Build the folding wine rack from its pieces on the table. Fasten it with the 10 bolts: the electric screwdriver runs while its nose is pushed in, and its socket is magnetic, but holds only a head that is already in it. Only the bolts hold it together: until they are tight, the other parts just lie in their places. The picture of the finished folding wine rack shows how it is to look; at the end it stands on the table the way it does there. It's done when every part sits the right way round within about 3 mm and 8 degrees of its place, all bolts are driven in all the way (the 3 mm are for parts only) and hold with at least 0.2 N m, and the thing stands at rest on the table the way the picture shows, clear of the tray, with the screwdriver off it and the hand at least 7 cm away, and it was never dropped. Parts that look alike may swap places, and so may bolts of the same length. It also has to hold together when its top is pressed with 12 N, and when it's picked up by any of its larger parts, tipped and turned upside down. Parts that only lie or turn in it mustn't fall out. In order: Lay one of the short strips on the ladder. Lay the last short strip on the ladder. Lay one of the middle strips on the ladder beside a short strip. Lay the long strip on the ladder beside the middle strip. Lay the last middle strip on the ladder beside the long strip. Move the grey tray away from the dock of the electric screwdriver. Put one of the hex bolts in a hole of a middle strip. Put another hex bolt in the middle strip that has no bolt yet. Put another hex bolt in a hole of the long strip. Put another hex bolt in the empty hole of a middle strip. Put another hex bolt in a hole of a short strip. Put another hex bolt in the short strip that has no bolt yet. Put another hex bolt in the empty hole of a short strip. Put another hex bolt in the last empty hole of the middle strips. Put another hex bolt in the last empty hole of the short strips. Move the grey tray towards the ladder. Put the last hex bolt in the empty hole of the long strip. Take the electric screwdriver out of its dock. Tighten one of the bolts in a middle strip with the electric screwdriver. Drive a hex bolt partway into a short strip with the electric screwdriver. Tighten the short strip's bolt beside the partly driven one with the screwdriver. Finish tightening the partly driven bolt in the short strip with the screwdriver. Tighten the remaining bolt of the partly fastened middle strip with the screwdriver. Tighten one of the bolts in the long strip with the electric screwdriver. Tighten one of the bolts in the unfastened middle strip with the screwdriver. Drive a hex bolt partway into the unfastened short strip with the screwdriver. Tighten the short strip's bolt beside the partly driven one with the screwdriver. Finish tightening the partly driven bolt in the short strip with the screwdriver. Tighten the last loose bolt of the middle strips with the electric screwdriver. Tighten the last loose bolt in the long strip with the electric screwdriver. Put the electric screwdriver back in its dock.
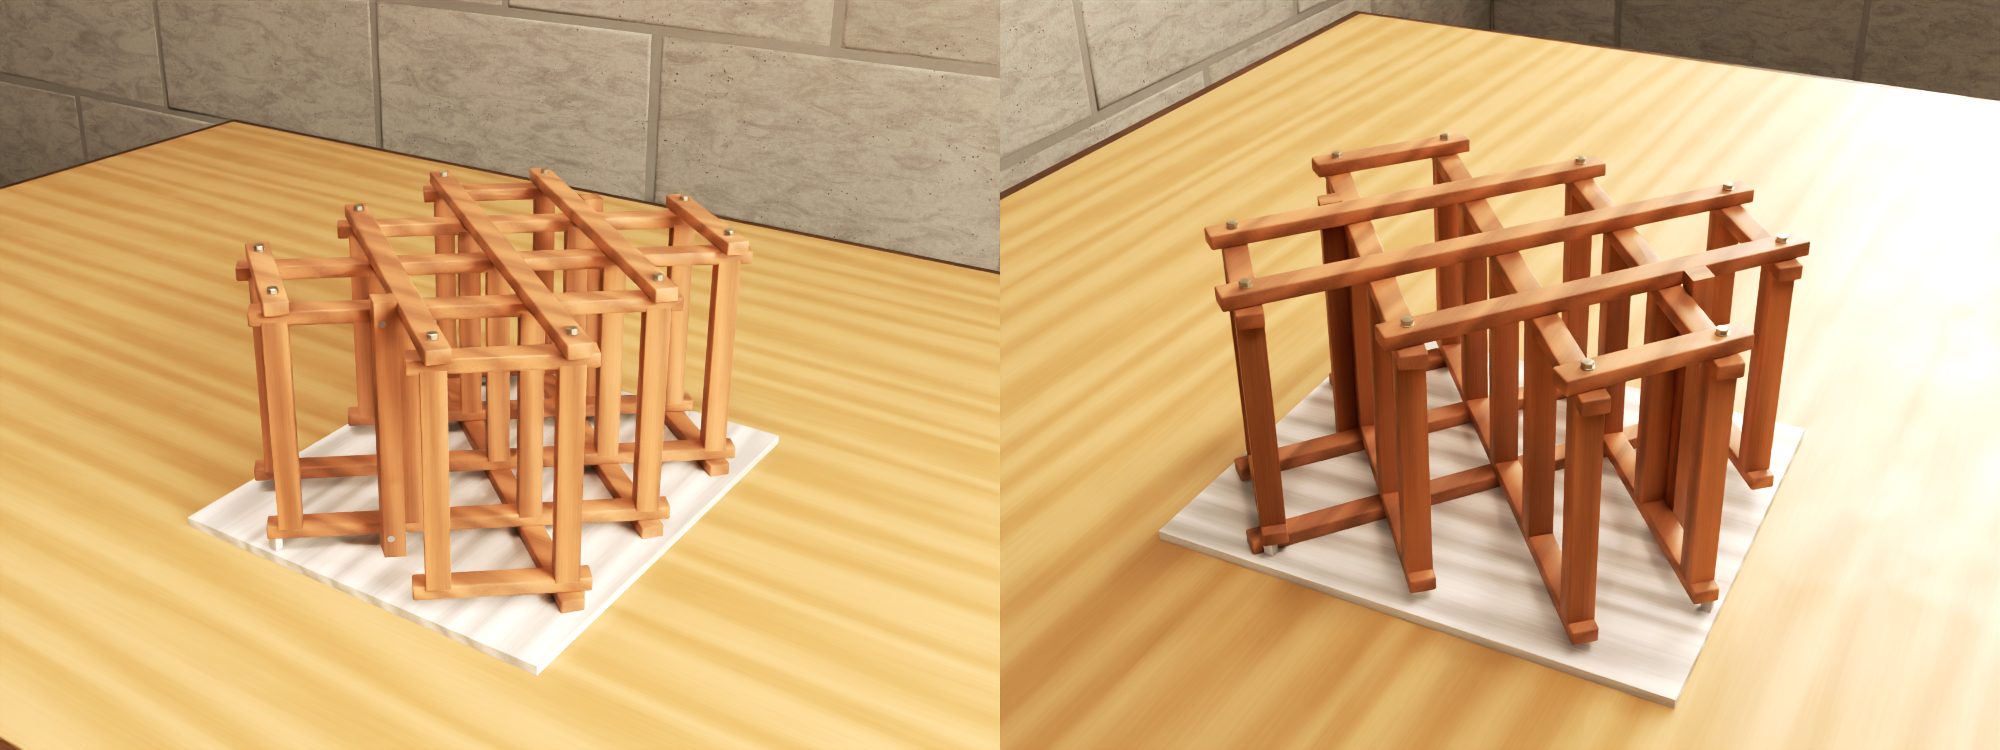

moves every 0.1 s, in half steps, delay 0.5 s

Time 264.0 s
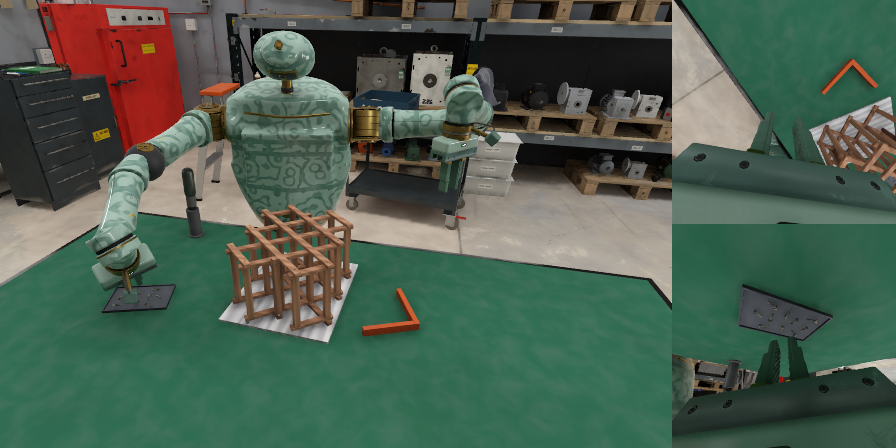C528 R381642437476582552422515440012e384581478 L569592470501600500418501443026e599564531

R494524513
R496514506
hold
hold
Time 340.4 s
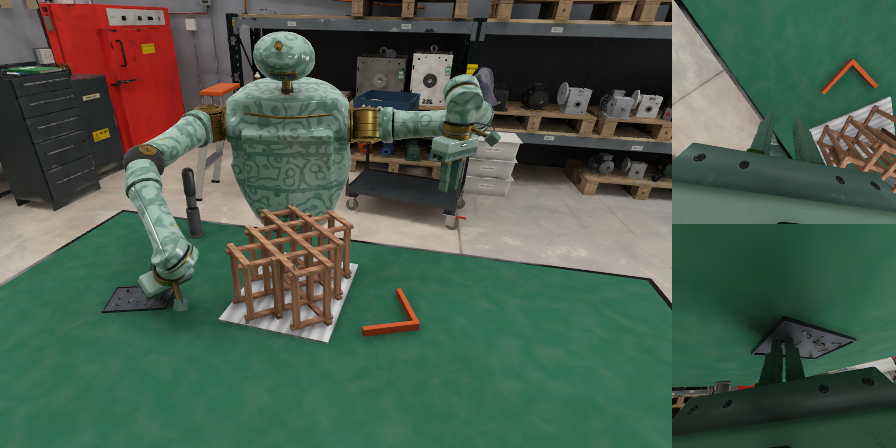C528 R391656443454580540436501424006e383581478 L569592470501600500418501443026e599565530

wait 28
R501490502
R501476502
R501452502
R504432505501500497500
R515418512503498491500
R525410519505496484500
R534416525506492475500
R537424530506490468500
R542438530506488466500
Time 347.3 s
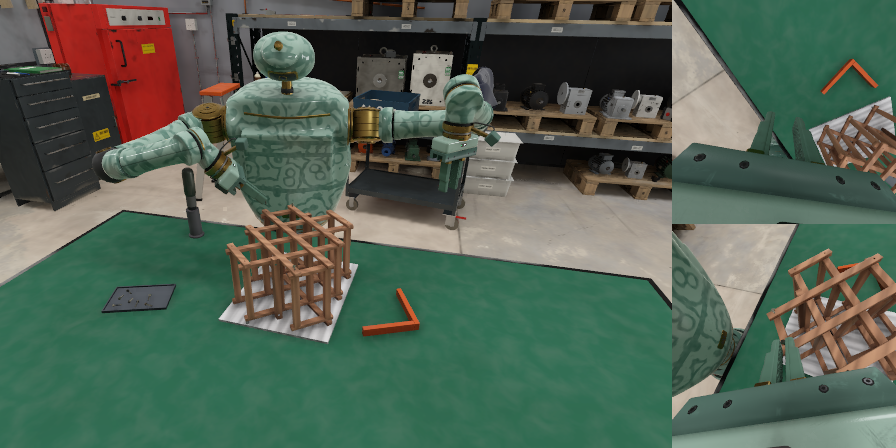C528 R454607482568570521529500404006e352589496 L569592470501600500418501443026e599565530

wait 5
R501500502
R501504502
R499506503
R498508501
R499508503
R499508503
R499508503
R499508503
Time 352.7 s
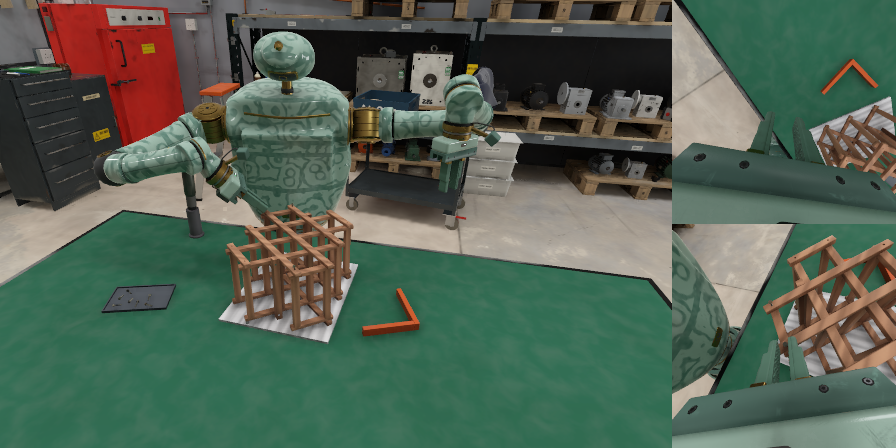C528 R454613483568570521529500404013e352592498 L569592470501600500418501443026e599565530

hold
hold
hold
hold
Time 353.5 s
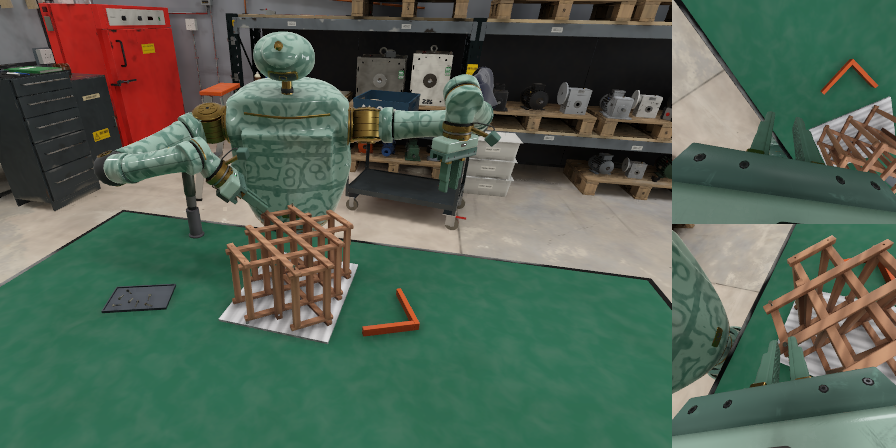C528 R454613483568570521529500404013e352592498 L569592470501600500418501443026e599565530

hold
hold
hold
hold
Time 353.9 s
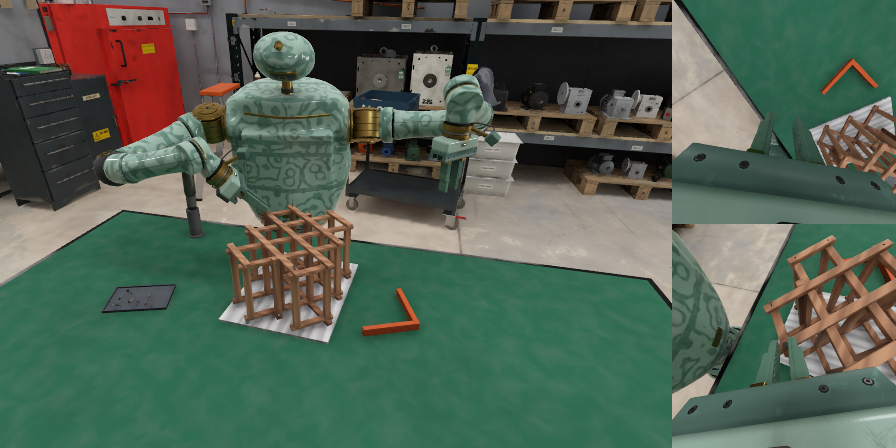C528 R454613483568570521529500404013e352592498 L569592470501600500418501443026e599565530

hold
hold
hold
hold
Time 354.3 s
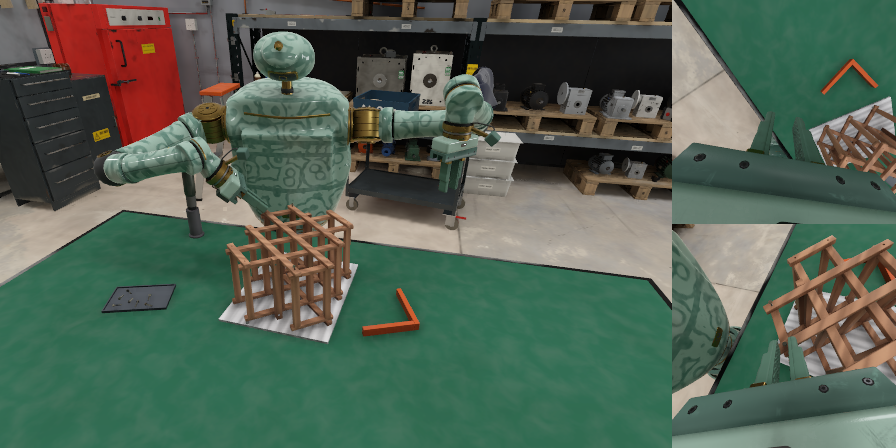C528 R454613483568570521529500404013e352592498 L569592470501600500418501443026e599565530

hold
hold
hold
hold
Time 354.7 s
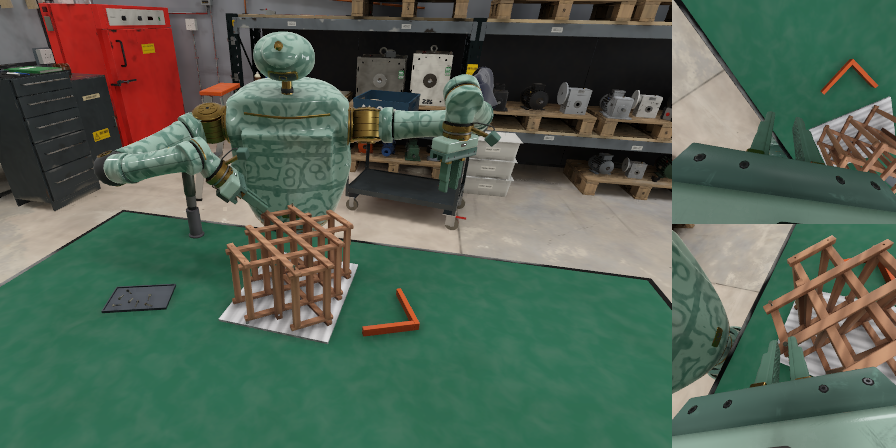C528 R454613483568570521529500404013e352592498 L569592470501600500418501443026e599565530

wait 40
R498492501
R494484500
R482476498496498501500
R467470496490496501500
R458474493482494502500
R454488488474490505500
R453498486469486508500
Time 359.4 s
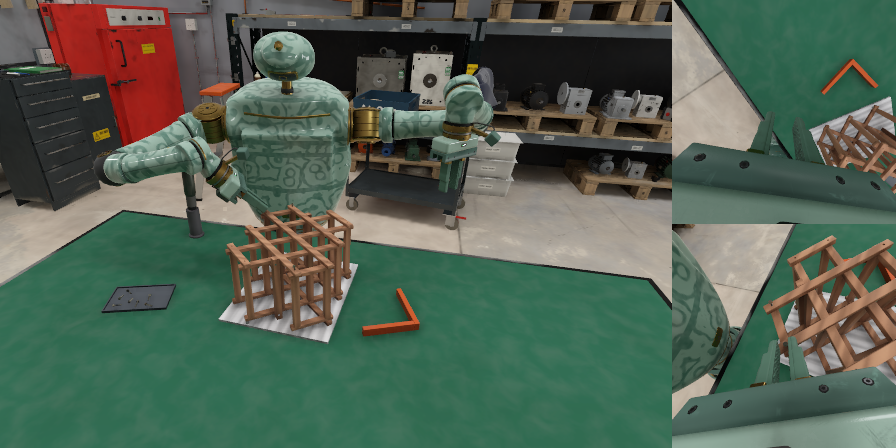C528 R454612483568570521529500404013e352592497 L569592470501600500418501443026e599565530

R453502486469486508500
R454506488469486508500
R456510488469486508500
R458514487468484511500
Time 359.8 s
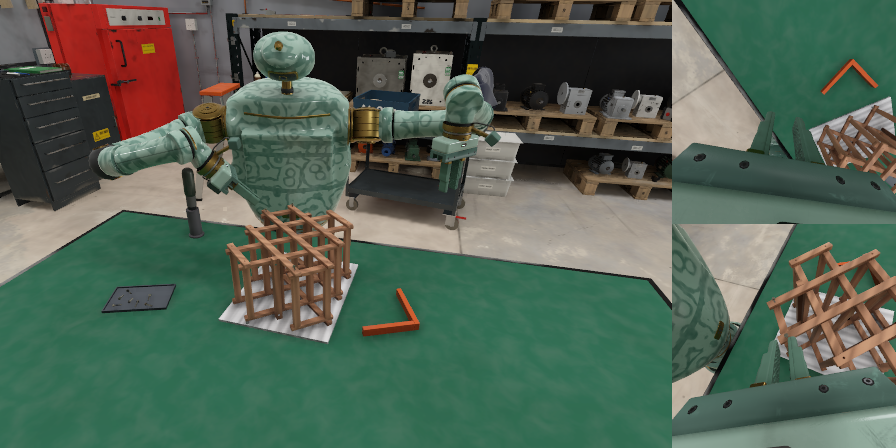C528 R448607481567572517531494405013e348588500 L569592470501600500418501443026e599565530

R458514487468484513500
R458512487471484514500
R457512485471484514500
R459514486471484514500
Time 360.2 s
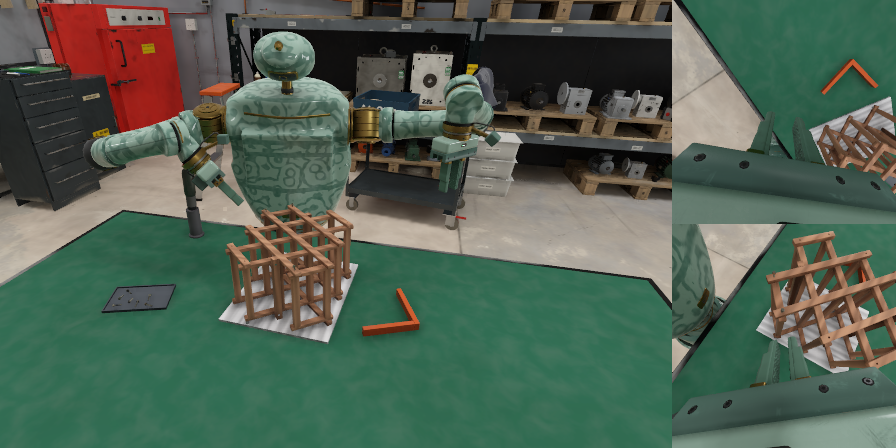C528 R437608478561579505543472414013e340583508 L569592470501600500418500443026e599565530

R460516488472484516500
R458516489472484516500
R458516487472484518500
R457516485474484517500
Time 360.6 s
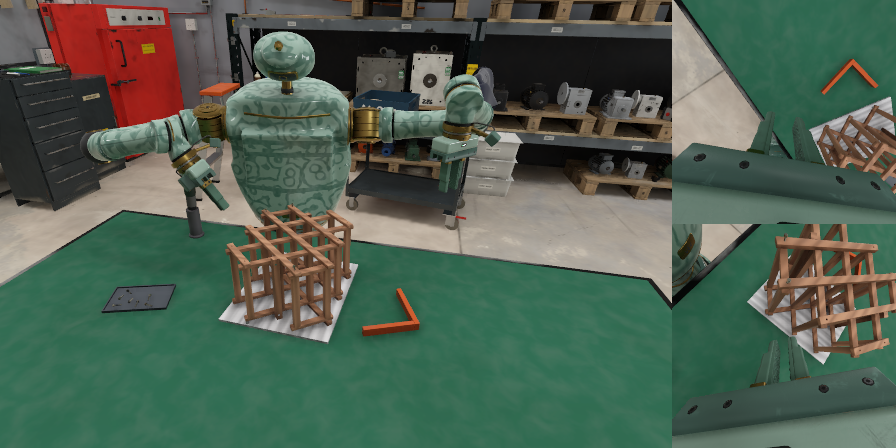C528 R429610475554584494554460426013e337581513 L569592470501600500418500443026e599565530

R459516486475482519500
R459518486475482521500
R459518486475484521500
R461520484475484521500
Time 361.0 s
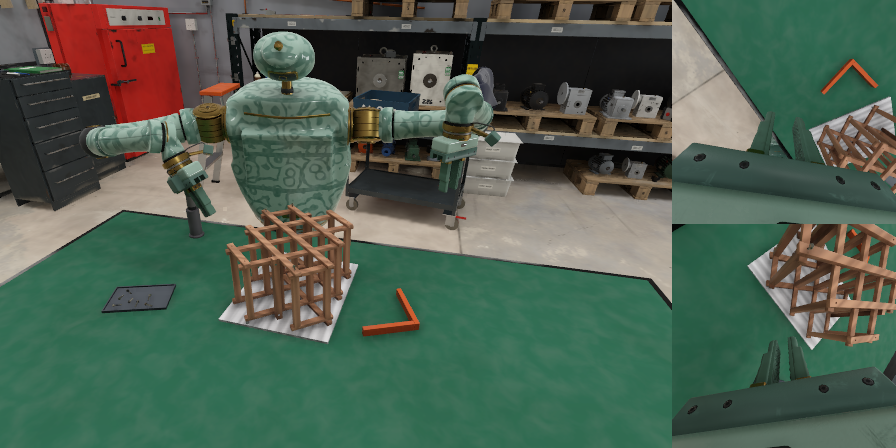C528 R418614472545587480569452445013e333579521 L569592470501600500418500443026e599565530

R463520483476482523500
R461520484478484522500
R461522484478484522500
R459524484479484524500
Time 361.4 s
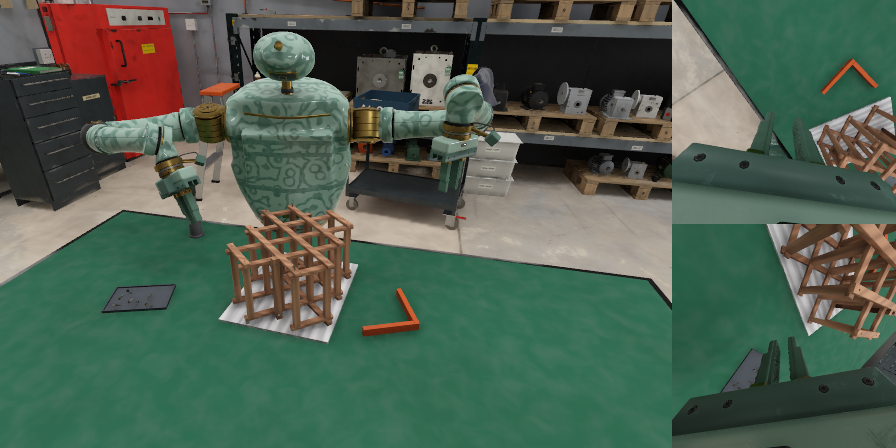C528 R411618469537588471580454462013e331579526 L569592470501600500418501443026e599565530

R457526485481484525500
R456532483481484525500
R459536480482484527500
R460542476484486527500
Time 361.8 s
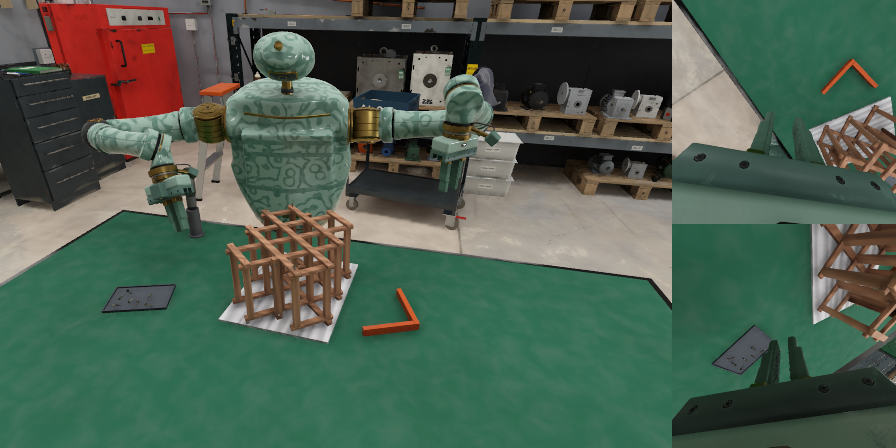C528 R401623465526587458592464482013e329578532 L569592470501600500418501443026e599565530

R463548470485486524500
R469556464486488522500
R479562463491492516500
R489558468495496510500e510520473
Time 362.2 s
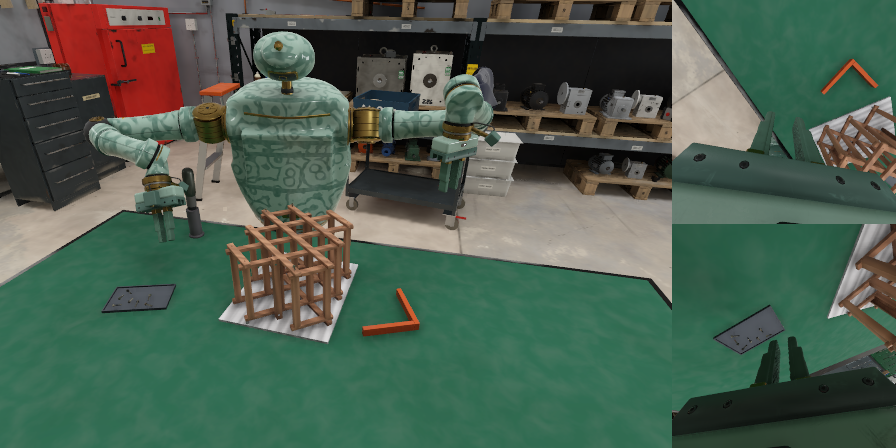C528 R393628461518585450597478497013e328579536 L569592470501600500418500443026e599565530

R494546477
R499532485
R502522493
R501510496
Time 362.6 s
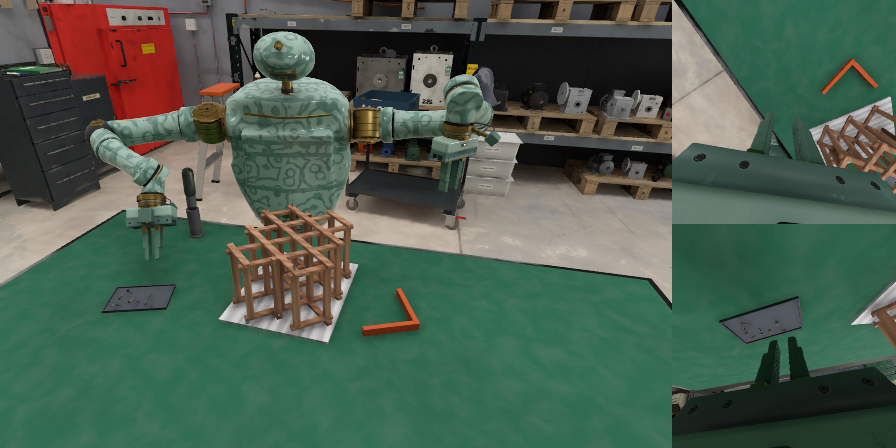C528 R385639455508581442600496509013e328581535 L569592470501600500418501443026e599565530

R499502498
hold
hold
hold
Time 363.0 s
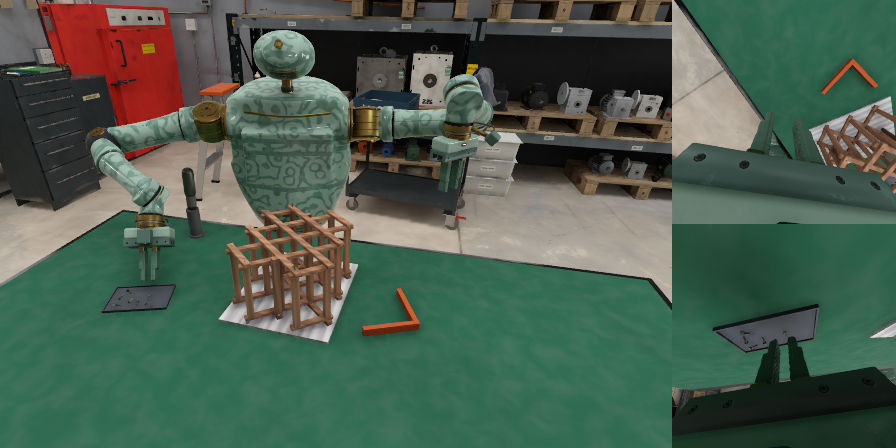C528 R384650449506580440599501511013e330586530 L569592470501600500418501443026e599564531

hold
hold
hold
hold
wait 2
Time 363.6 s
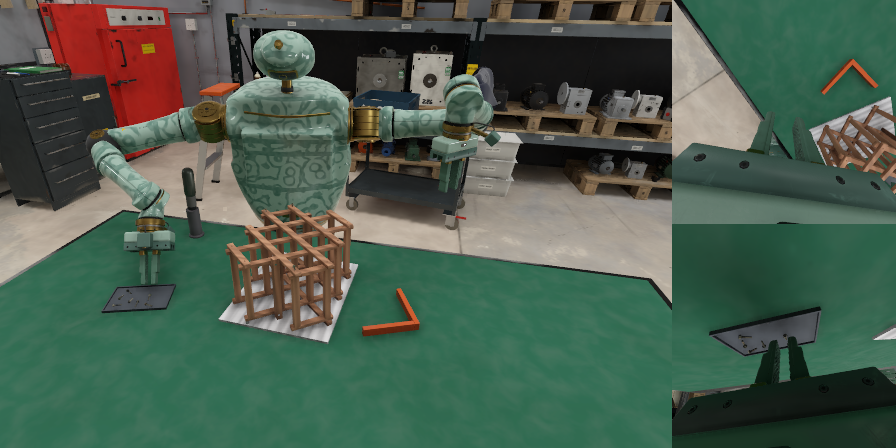C528 R384651448506580440599501511013e330586530 L569592470501600500418501443026e599564531

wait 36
R501500496
R501502491
R504504486498502501500
R503506484
R503508484500504500500
R502508489
R499510492
R501510496
R501510497
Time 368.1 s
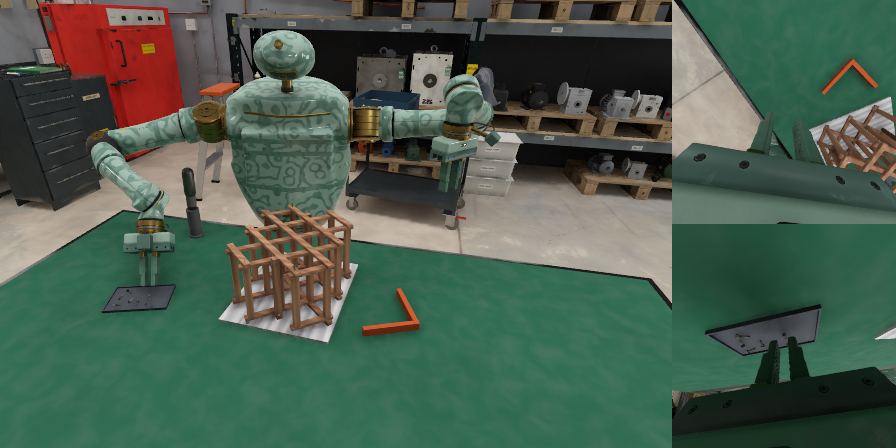C528 R384651446505580440600501510013e331588527 L569592470501600500418501443026e599564531

R501508497
R499506498
R500504500
hold
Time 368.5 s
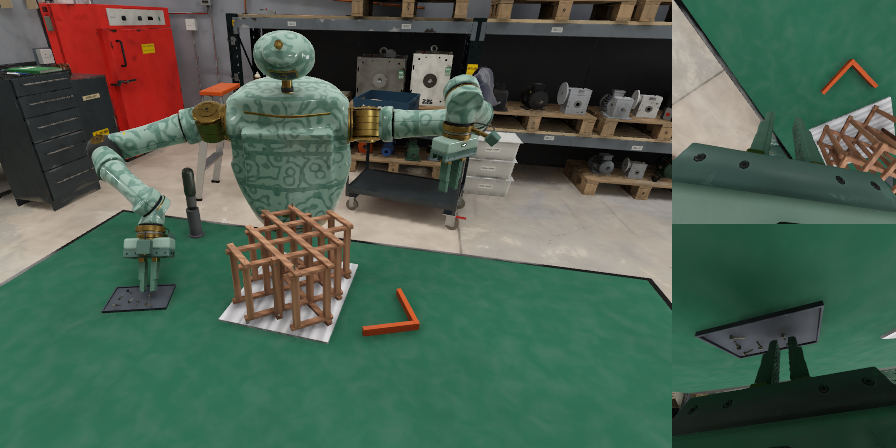C528 R385654444504580440600501508013e333589525 L569592470501600500418501443026e599564531

R501502502
R501502502500500500487
hold
hold
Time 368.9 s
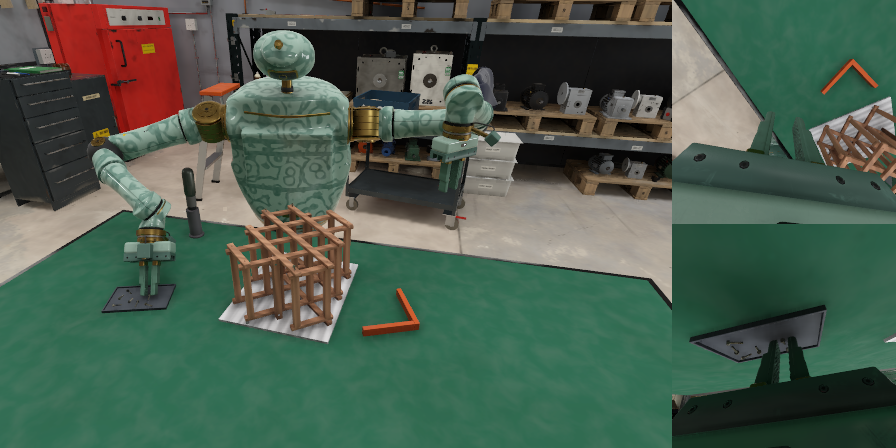C528 R385655443504580440600501508013e333590525 L569592470501600500418501443026e599564531

hold
hold
hold
hold
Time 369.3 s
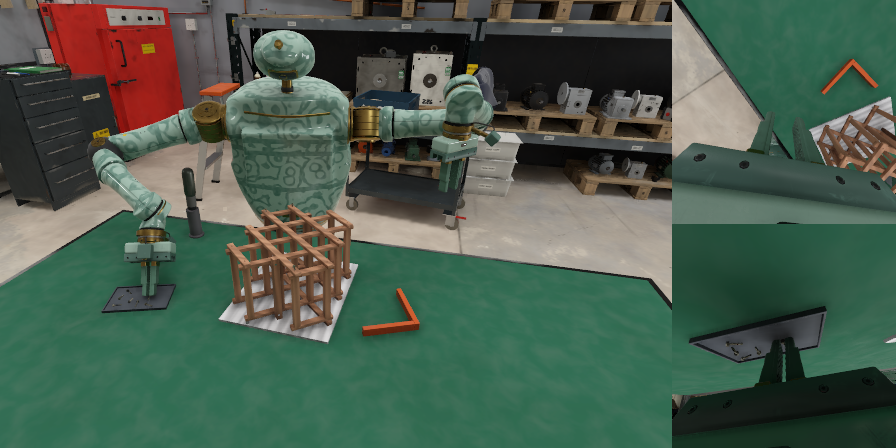C528 R385656443504579439600501509006e333590525 L569592470501600500418500443026e599564531

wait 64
R500500500
R500490500
R502472499
R504444499
R508422499504502499500
R520410504511502496500e499464484
R532408508520502495500
R541416509527502493500
R548426511531504492500
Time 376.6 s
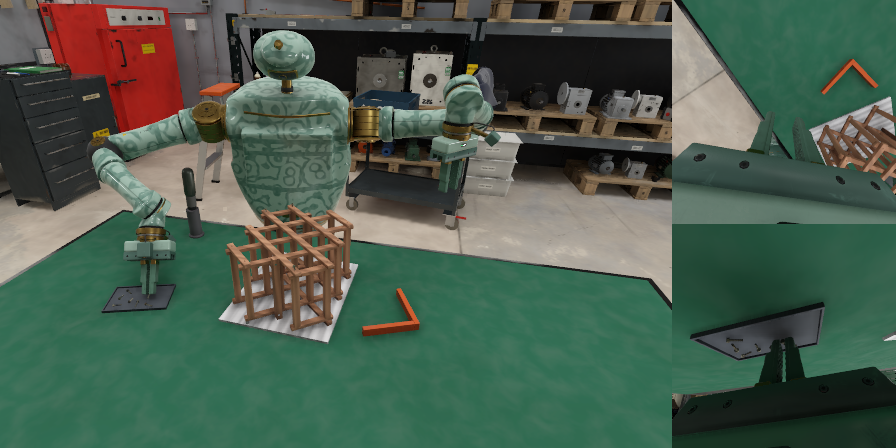C528 R385653443504580440600501508006e333589525 L569592470501600500418501443026e599564531

R552438516535504492500
R554448517538504494500
R556456515538506494500
R558462514538506494500
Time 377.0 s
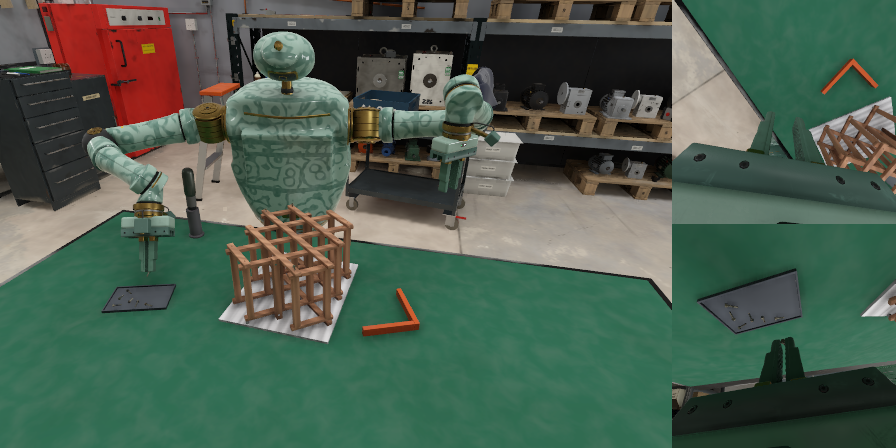C528 R389635444505584446600498507006e332583522 L569592470501600500418501443026e599565530

R558466514536506494500
R558468514536504494500
R556472515537506496500
R554476516539506495500
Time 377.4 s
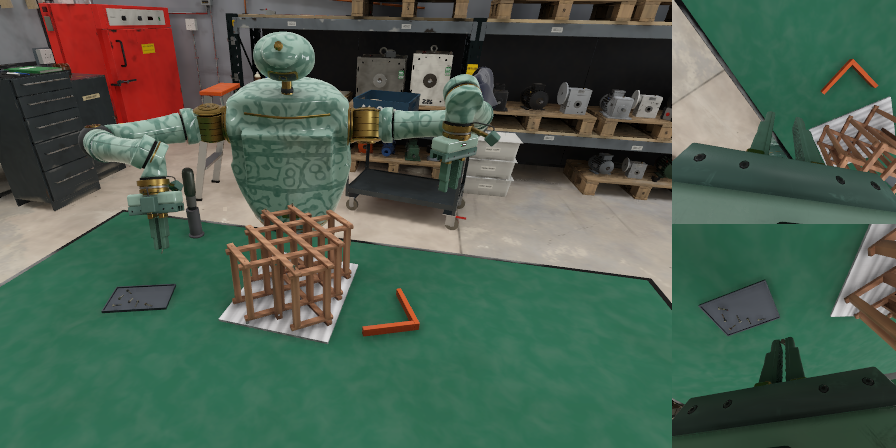C528 R401620447509595471600491502006e341576507 L569592470501600500418501443026e599565530

R556476515537506496500
R556474515537506498500
R552474516535504499500
R551478519535504499500
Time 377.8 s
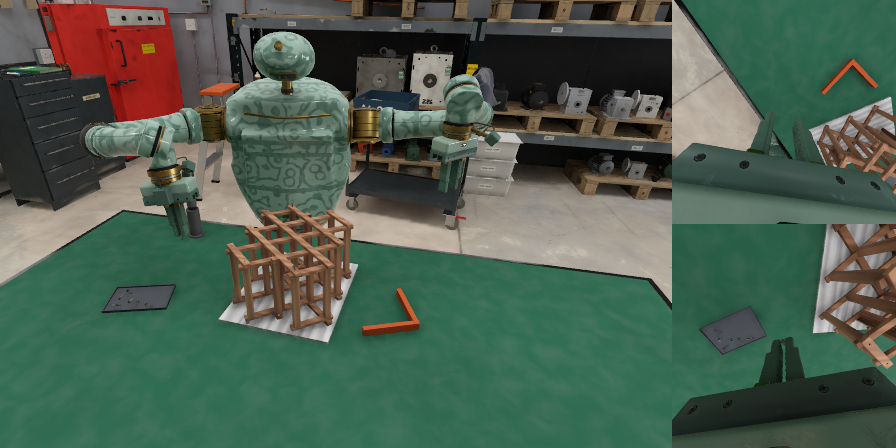C528 R412614450512599493599487496006e349573498 L569592470501600500418501443026e599565530

R551480519538506500500
R554484516538506500500
R553486512536504500500
R550488511534504501500
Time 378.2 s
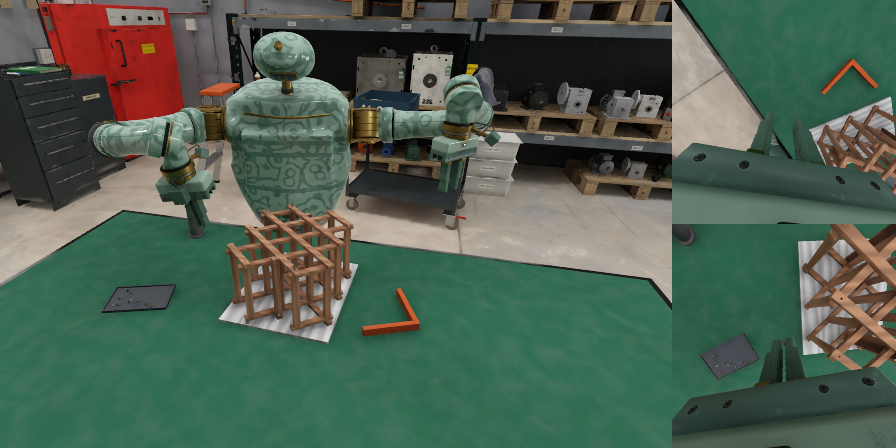C528 R424609453515597521598488487006e361569488 L569592470501600500418501443026e599565530

R550490511530504502500
R546498512527502504500
R534510507520500502500
R520518504513502500500
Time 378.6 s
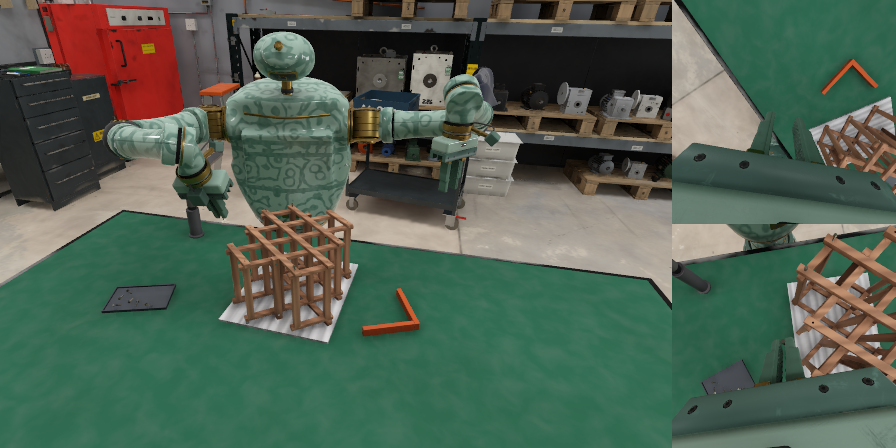C528 R436604457516586549598492480006e378567480 L569592470501600500418501443026e599565530

R509518501
R503516501502500499500
hold
hold
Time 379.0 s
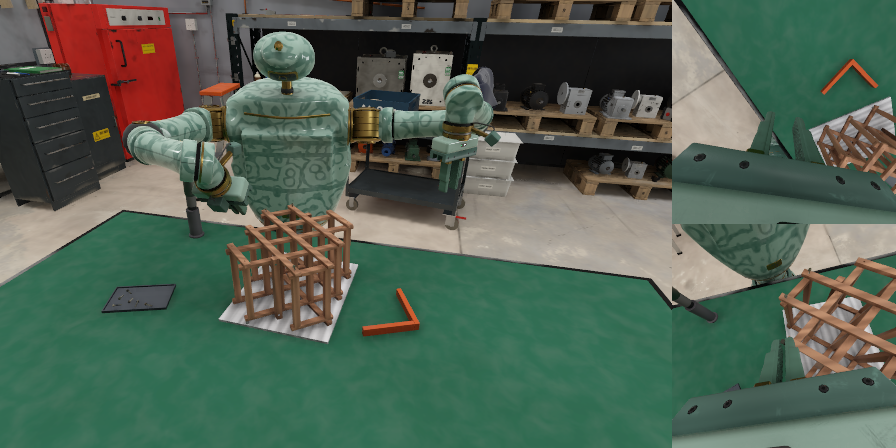C528 R446603458516575565597499478006e388567477 L569592470501600500418501443026e599565530

hold
hold
hold
hold
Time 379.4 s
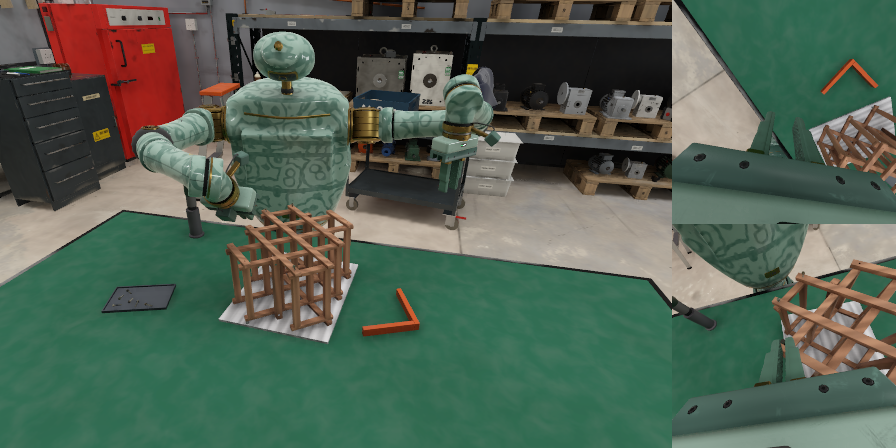C528 R448607459516570569597500477006e392569476 L569592470501600500418501443026e599565530

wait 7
R498502501
R498506501
R499508503
R499508503
R501508502
R501508502
R501508502
